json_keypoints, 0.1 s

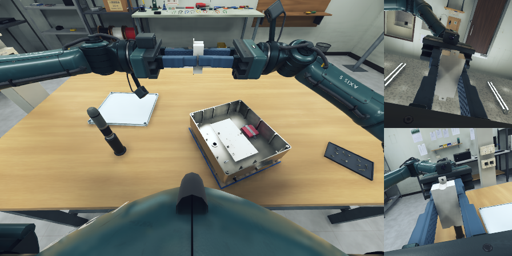R 441 -26 371, 2 100 2, 100 -2 0, 31. L 441 1 370, 0 -100 0, 100 0 0, 29. Base. Head 0 48. Camera 108 0 498, 67 0 -74, 0 -100 0
{"right": {"points": [439.4, -146.4, 368.7, 415.9, -26.0, 370.8, 466.8, -26.9, 370.8]}, "left": {"points": [441.3, 121.5, 369.7, 465.8, 1.5, 369.6, 417.1, 1.4, 369.7]}, "base": [0.0, 0.0, 0.000], "head": [0.000, 0.839]}

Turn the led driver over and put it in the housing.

{"right": {"points": [439.5, -146.8, 368.5, 422.8, -26.5, 370.5, 459.9, -27.1, 370.5]}, "left": {"points": [441.3, 121.5, 369.8, 460.2, 1.5, 369.7, 422.7, 1.5, 369.7]}, "base": [0.0, -0.2, 0.000]}
